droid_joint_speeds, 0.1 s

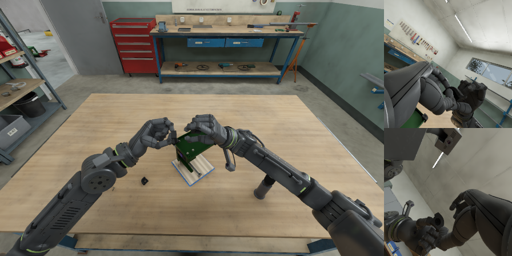R joints 39 35 -50 108 -4 51 55, 395 22 399, -1 100 0, -33 -1 94, 25, tips 13 13 91, 13 65 92, 5 36 62, -8 34 56, -17 33 50. L joints 7 40 -19 139 63 -19 61, 403 43 396, 1 -100 0, -94 -1 -34, 0, tips 15 -33 90, 16 -45 91, 6 -38 53, -8 -36 47, -18 -35 42. Torso joints 755. Base. Camera 135 0 670, 72 0 -69, 0 -100 0

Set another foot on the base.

[0.06, -0.19, -0.15, -0.10, 0.05, -0.02, 0.15, 0.70, 0.000, 0.000, 0.000, 0.000, 0.000, 0.000, 0.000, 0.000, 0.000, 0.000, 0.000, 0.000, 0.000, 0.000, 0.000, 0.00, 0.00, 0.00, 0.00, 0.00, 0.00, 0.00, 1.00, 0.000, 0.000, 0.000, 0.000, 0.000, 0.000, 0.000, 0.000, 0.000, 0.000, 0.000, 0.000, 0.000, 0.000, 0.000, 0.000, 0.000, 0.000, 0.00]
